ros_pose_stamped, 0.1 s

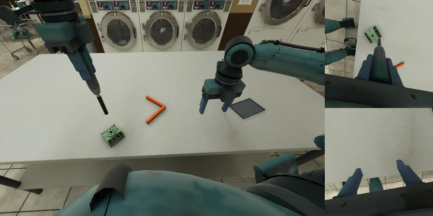R 350 -299 127, 0 0 -100, -19 -98 0, 78. L 465 80 282, -1 -2 -100, 97 -25 0, 29. Base. Head -17 46. Camera 107 -24 458, 66 -21 -72, -30 -95 0
right_pose: {position: {x: 0.3496, y: -0.2995, z: 0.1268}, orientation: {x: -0.996, y: 0.093, z: -0.002, w: 0.000}}
right_gripper: {position: 0.0778}
left_pose: {position: {x: 0.4654, y: 0.0799, z: 0.2819}, orientation: {x: 0.790, y: 0.612, z: -0.010, w: 0.005}}
left_gripper: {position: 0.0286}
base: {forward: 0.0000, left: 0.0000, turn_left: 0.000}
head: {pan: -0.305, tilt: 0.801}

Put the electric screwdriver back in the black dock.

right_pose: {position: {x: 0.3495, y: -0.2994, z: 0.1467}, orientation: {x: -0.996, y: 0.093, z: -0.002, w: 0.000}}
left_pose: {position: {x: 0.4653, y: 0.0799, z: 0.3043}, orientation: {x: 0.791, y: 0.612, z: -0.009, w: 0.005}}
left_gripper: {position: 0.0000}
base: {forward: 0.0001, left: 0.0001, turn_left: 0.000}
